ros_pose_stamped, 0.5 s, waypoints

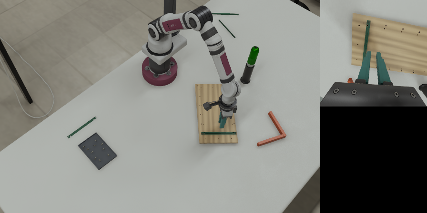R 411 -41 54, 0 0 -100, -77 64 -1, 15. Camera 768 -769 1345, -39 39 -83, 71 71 0
pose: {position: {x: 0.4109, y: -0.0409, z: 0.0536}, orientation: {x: -0.424, y: 0.906, z: -0.003, w: 0.001}}
gripper: {position: 0.0146}

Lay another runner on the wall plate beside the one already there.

pose: {position: {x: 0.2949, y: 0.1226, z: 0.0568}, orientation: {x: -0.672, y: 0.740, z: 0.000, w: 0.001}}
gripper: {position: 0.0239}
